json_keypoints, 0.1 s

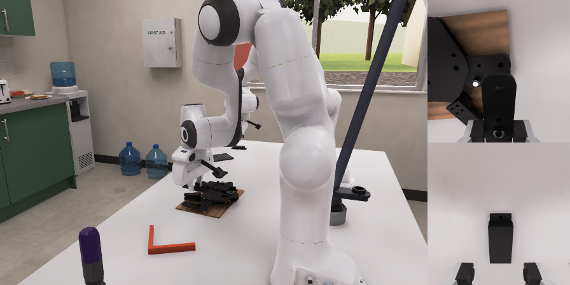R 496 -705 70, 0 0 -100, -9 100 0, 46. L 447 91 95, 0 0 -100, 20 98 0, 25. Camera 18 1080 545, 33 -91 -26, -94 -34 -1
{"right": {"points": [495.6, -705.2, 190.2, 498.5, -738.1, 70.2, 492.6, -672.3, 70.2]}, "left": {"points": [447.2, 90.6, 214.8, 451.6, 112.4, 94.8, 442.9, 68.8, 94.8]}}

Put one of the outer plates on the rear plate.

{"right": {"points": [495.5, -705.4, 190.2, 498.4, -738.2, 70.2, 492.6, -672.3, 70.3]}, "left": {"points": [447.9, 91.7, 200.8, 452.3, 111.1, 80.8, 444.5, 71.9, 80.8]}}
